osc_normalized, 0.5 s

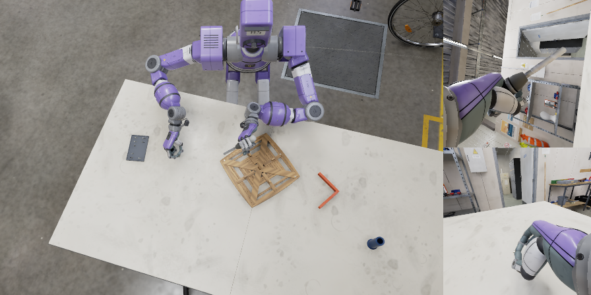R 513 -365 72, 50 37 -79, 65 -76 6, 0, tips 18 41 105, 19 53 107, 7 45 62, -10 43 56. L 584 -11 265, 90 33 -27, -42 63 -65, 0, tips 35 -63 103, 20 -37 69, 5 -35 68, -9 -33 63. Base. Camera 1170 -88 1689, -40 -4 -92, -1 100 -3

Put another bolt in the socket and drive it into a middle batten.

[0.096, 0.340, 0.081, 0.131, -0.084, 0.548, 1.00, 0.000, 0.000, 0.000, 0.000, 0.000, 0.000, 0.000, 0.000, 0.000, 0.000, 0.000, 0.000, 0.000, 0.000, 0.000, 0.000, 0.000, 0.000, 1.00, 0.000, 0.000, 0.000, -0.003, 0.006, -0.006, 0.008, 0.000, 0.000, 0.000, 0.000, 0.000, 0.000, 0.000, 0.000]
